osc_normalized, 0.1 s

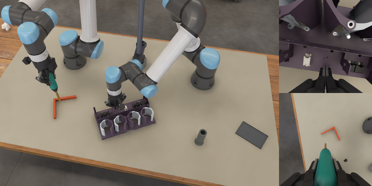R 469 -326 1096, 0 2 -100, -100 8 1, 36. L 378 -55 809, 0 -1 -100, 65 -76 1, 0. Camera 1122 219 2011, -58 -11 -81, -19 98 0

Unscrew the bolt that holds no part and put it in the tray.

[0.000, 0.000, 0.000, 0.000, 0.000, 0.000, 0.38, -0.001, 0.002, 0.000, 0.005, 0.001, 0.300, 1.00]
